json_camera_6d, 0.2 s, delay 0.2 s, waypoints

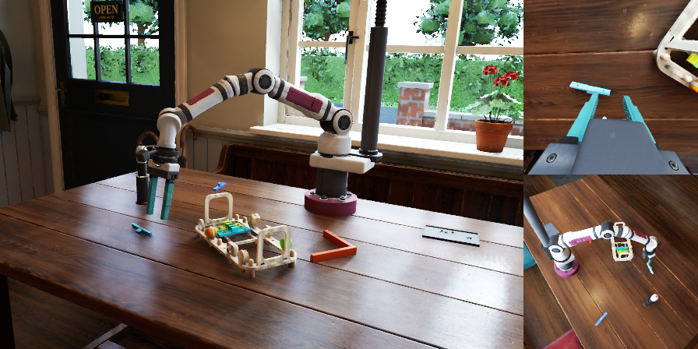R -279 101 1219, -16 98 10, 80 19 -57, 46. Camera 471, 3 -97 -24
{"arm": {"position": [-0.279, 0.101, 1.219], "rotation": [0.576, 0.006, 0.818, 0.802, 0.188, -0.566], "gripper": 0.046}}

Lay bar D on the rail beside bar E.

{"arm": {"position": [-0.310, 0.110, 1.243], "rotation": [0.651, 0.097, 0.753, 0.730, 0.192, -0.656], "gripper": 0.046}}
